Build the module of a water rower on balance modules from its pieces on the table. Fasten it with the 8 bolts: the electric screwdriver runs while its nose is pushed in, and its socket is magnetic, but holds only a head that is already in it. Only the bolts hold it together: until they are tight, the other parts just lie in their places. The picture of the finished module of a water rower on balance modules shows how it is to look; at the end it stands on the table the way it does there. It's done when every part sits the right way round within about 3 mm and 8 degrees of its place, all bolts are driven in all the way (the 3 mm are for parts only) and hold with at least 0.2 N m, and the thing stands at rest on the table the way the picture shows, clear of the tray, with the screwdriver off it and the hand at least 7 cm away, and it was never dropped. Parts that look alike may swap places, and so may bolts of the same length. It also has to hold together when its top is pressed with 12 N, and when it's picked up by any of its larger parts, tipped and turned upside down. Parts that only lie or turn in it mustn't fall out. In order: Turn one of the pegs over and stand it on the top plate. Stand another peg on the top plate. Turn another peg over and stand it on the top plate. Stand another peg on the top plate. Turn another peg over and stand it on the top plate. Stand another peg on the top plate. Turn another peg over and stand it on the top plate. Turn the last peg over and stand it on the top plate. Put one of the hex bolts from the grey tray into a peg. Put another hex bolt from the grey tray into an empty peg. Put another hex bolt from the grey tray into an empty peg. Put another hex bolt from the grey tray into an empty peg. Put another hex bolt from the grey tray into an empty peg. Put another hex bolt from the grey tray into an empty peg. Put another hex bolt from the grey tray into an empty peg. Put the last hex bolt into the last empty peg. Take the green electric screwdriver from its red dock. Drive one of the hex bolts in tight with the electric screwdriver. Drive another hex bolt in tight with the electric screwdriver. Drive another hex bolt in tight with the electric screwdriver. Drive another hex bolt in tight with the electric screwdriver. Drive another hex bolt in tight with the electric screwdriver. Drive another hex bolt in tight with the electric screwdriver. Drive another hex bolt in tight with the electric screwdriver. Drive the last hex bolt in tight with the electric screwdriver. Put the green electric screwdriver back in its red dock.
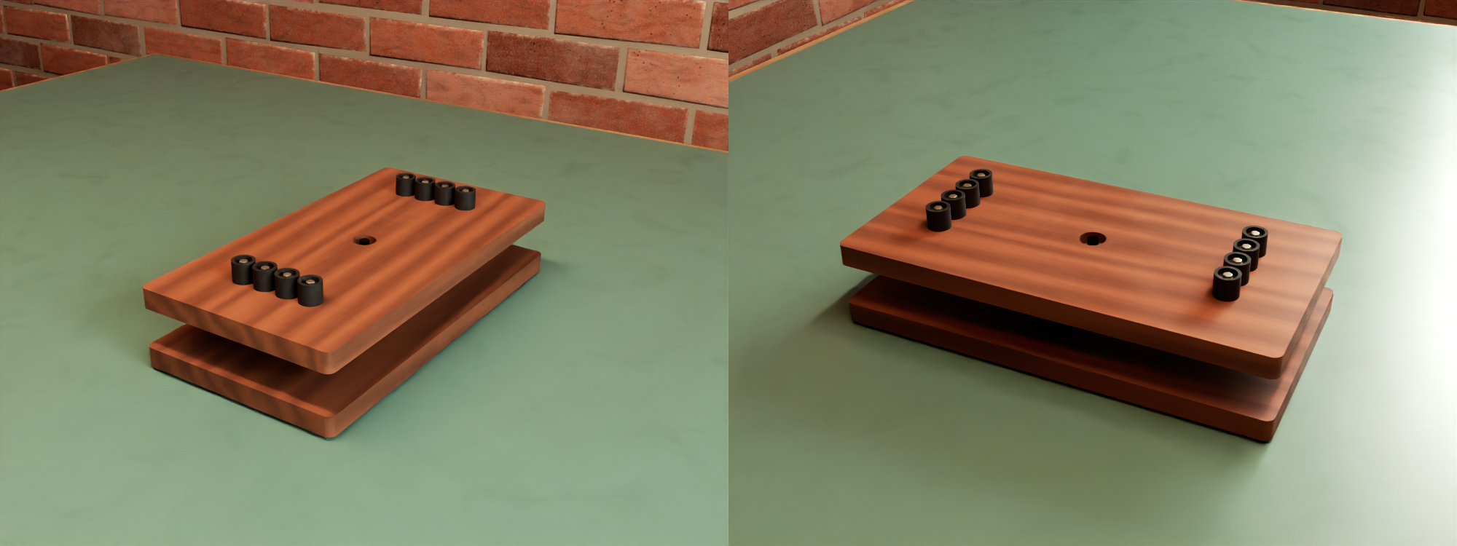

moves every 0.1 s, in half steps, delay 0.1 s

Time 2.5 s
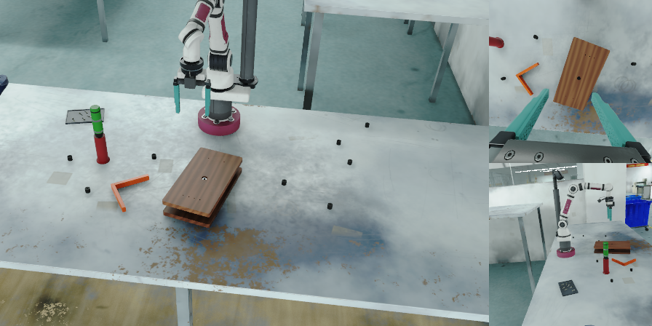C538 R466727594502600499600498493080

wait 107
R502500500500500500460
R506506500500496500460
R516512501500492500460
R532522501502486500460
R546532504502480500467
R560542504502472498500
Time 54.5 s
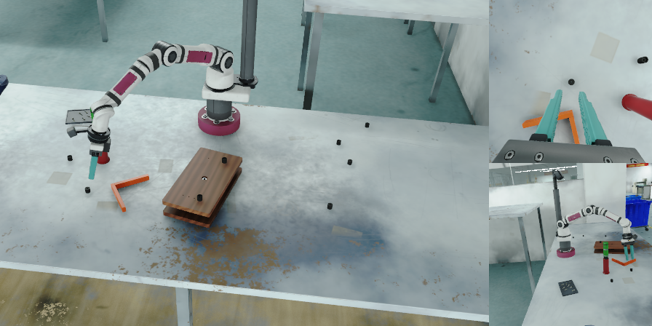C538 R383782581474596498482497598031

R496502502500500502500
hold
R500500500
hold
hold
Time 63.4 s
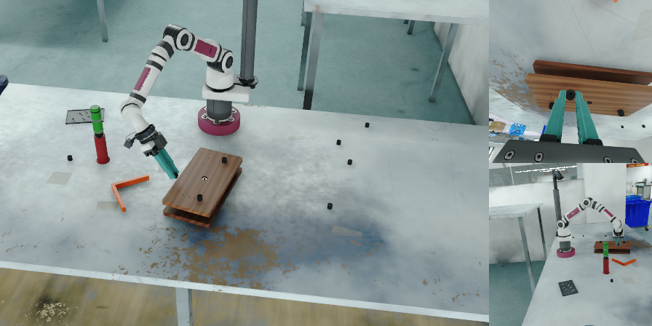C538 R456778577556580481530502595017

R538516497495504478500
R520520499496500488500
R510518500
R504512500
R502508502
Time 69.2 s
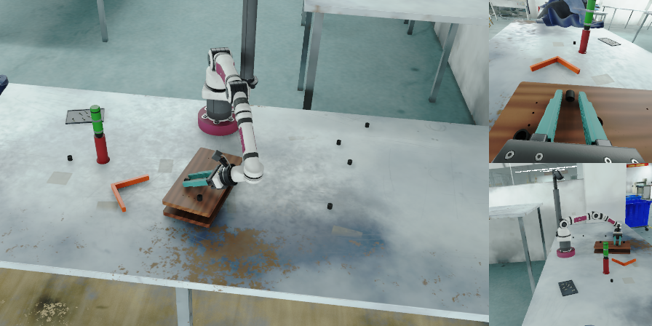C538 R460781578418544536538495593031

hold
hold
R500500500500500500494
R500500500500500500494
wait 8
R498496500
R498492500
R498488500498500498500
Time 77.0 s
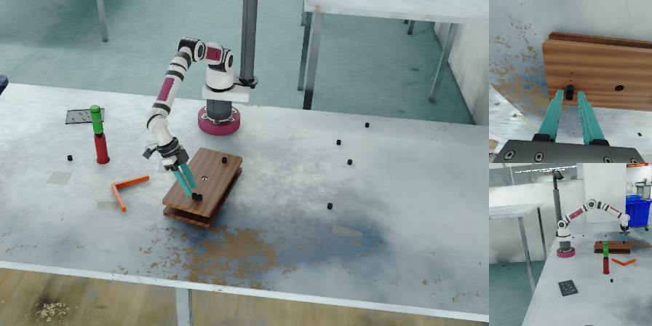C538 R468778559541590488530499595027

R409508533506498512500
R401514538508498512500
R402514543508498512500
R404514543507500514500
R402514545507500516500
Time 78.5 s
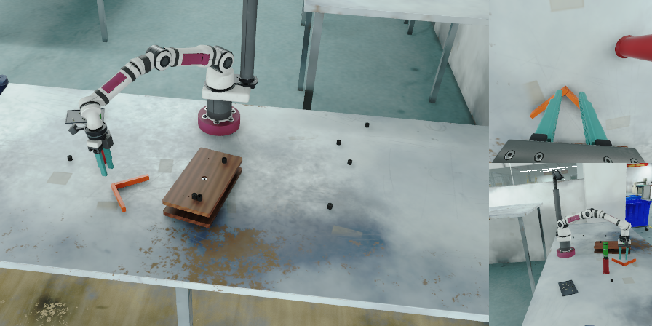C538 R393786590509600503528495596031

R404514547503500518500
R406512553503500516500
R408510561503500516500
R413510569501500514500
R423508575502502512500
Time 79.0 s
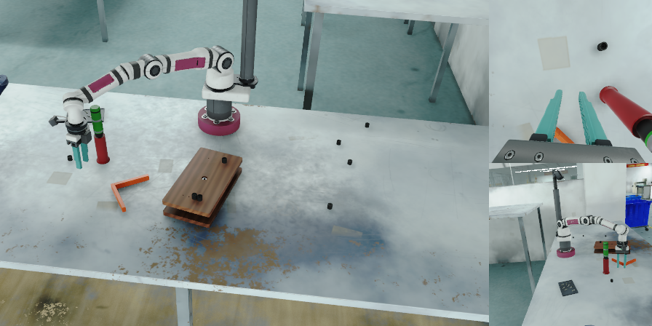C538 R368789604496600506529495596031

R437508576502502510500
R451506572502502510500
R466506557502502508500
R481506535
R489504518
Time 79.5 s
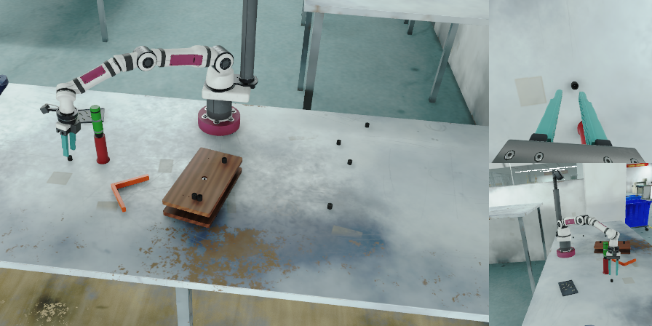C538 R354790621488599507531497595031

R496502508
hold
hold
hold
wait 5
R500504500
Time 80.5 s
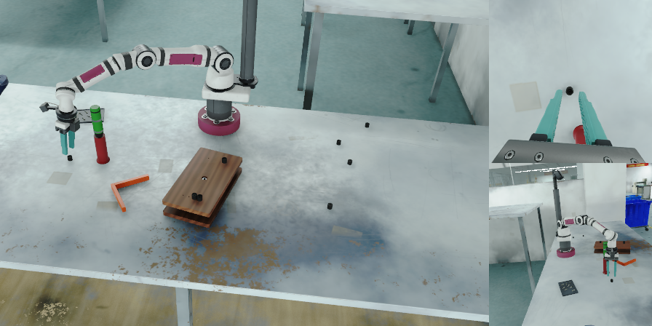C538 R352791624487599508531497595031

R500508500
R500514498500502502500
R500522498
R500526498
R498528500
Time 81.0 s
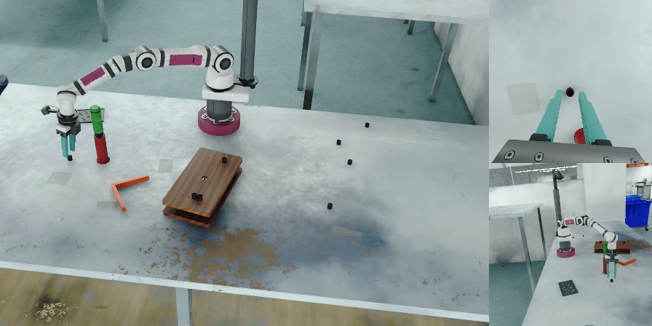C538 R352795624486599508532497595031

R500526500
R500520500
R500512500
R498506500
R500504500
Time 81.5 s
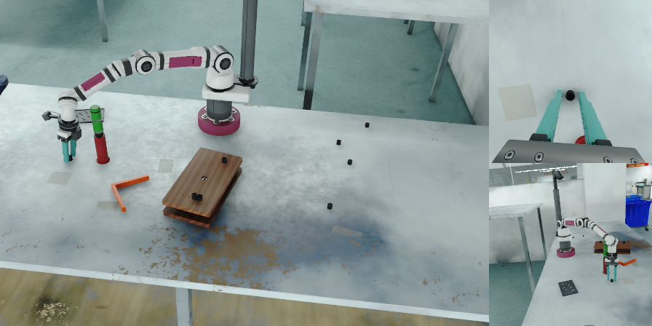C538 R352800624486599508532497595031

R500502500500500500482
hold
hold
R500500500500500500494
hold
R500500500500500500494
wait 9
R500494500
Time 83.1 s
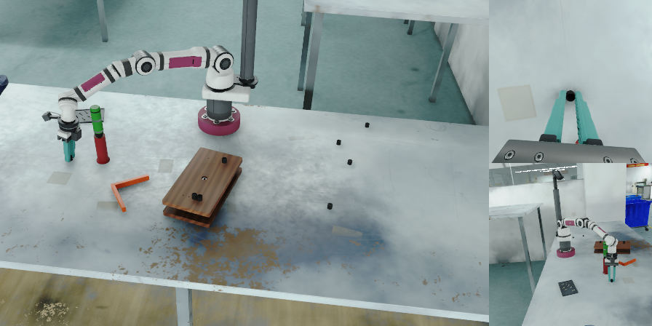C538 R352800624486599508532497595017

R500488500
R504482494
R511476484502498500500
R519472467504498500500
R528472449
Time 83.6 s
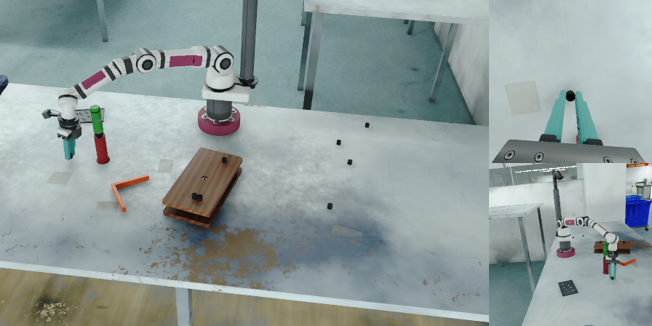C538 R353796622486599508531496595017

R544476434504498498500
R559480424506498498500
R573482425506500498500
R581484431506500496500
R584486441504500496500
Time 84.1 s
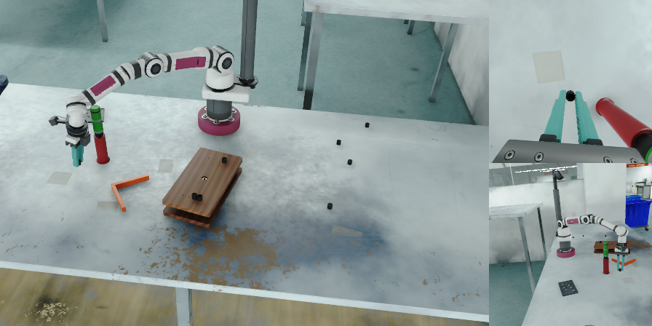C538 R365791606486598513530492595017

R588486447504502496500
R592486453502502496500
R596488455502502496500
R600486458
R604484460
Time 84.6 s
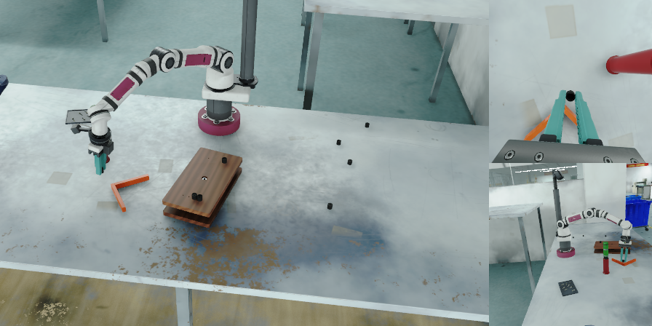C538 R391787591488598516531489594017

R604482460
R604482460
R602482460
R600480460
R602480458498502498500
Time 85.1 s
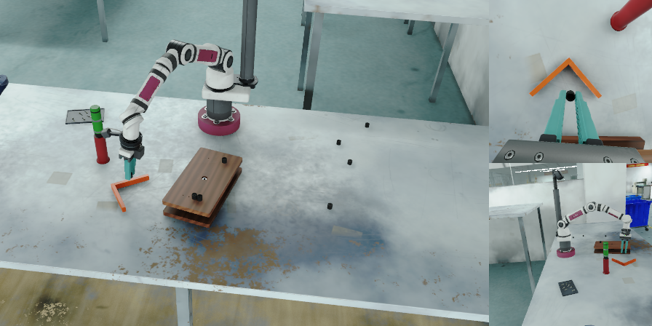C538 R417782580488598516531489594017

R606482458496502500500
R604484458496500500500
R600488458496500500500
R596490457494500500500
R596494459494500500500
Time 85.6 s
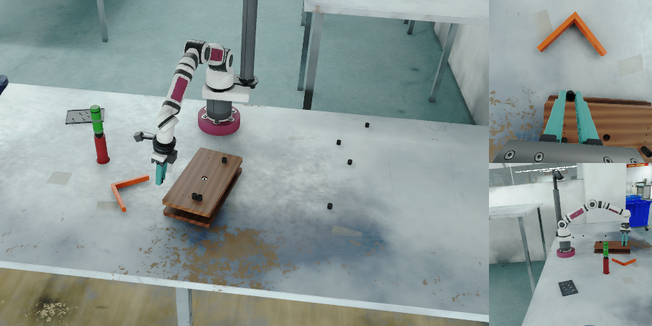C538 R444778569487598513532492594017

R589494465494500500500
R579496471494500500500
R561498478496500500500
R539500483498500500500
R518500491
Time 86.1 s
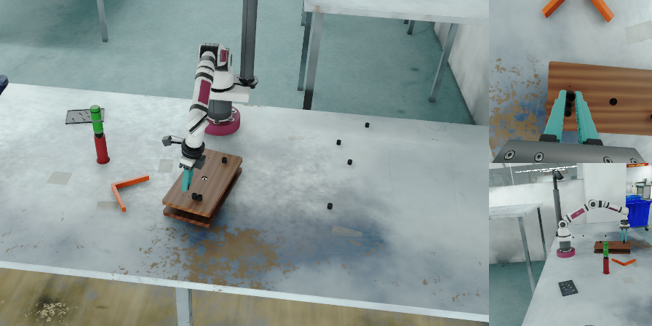C538 R464776561486599509532496595017

R508500496
hold
hold
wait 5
R498502500
R498506500
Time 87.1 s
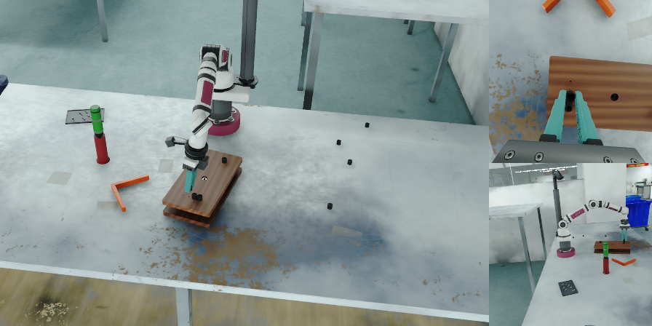C538 R465776560486599508532496595017

R498512500498498500500
R498520500
R498524500
R498524500
R498520500
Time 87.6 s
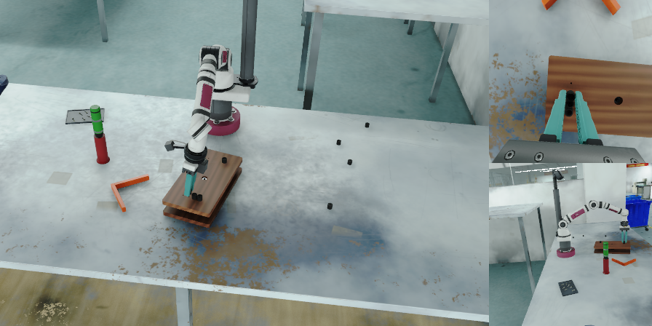C538 R465781560486599508531497595017

R498514500
R500510500
R500506500
hold
hold
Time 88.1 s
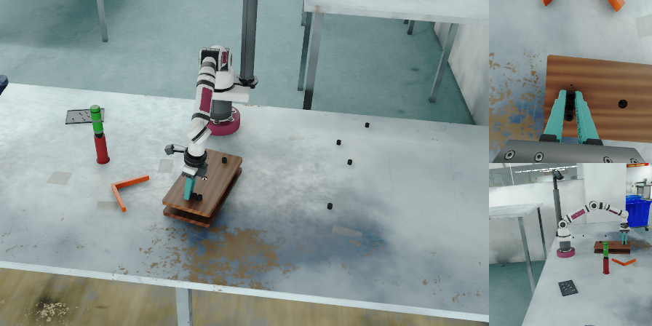C538 R464784560486599507531497595017

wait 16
R500500500500500500515
R500500500500500500510
hold
hold
hold
hold
